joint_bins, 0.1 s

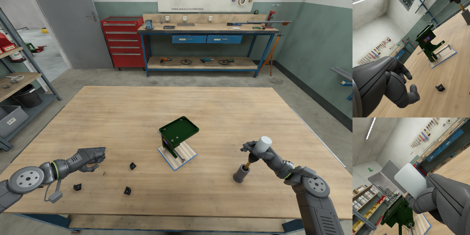R joints -17 24 23 113 113 -54 10, 421 -253 241, 17 98 0, 98 -17 8, 0, tips 15 45 98, 18 47 105, 4 35 100, -11 44 105, -24 57 92. L joints -45 69 20 122 107 -21 -50, 403 300 161, 32 -27 -91, -69 59 -42, 6, tips 14 -26 90, 15 -53 92, 6 -36 62, -8 -34 55, -17 -33 50. Torso joints 755. Base. Camera 134 0 670, 72 0 -69, 0 -100 0

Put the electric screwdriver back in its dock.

129 125 127 121 129 125 120 0 128 128 128 128 128 128 128 128 128 128 128 128 128 128 128 128 128 128 128 128 128 128 19 128 128 128 128 128 128 128 128 128 128 128 128 128 128 128 128 128 128 128
